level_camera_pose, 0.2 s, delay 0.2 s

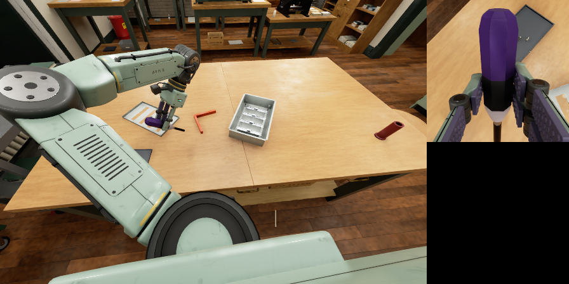R -199 410 389, -45 79 -41, -67 1 75, 30. Base. Head -8 54. Camera 1334, 0 81 59, 100 0 0
R450603347455579459433501575030 B500500500 E500500

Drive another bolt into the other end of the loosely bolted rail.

R473599365431570479470499595000
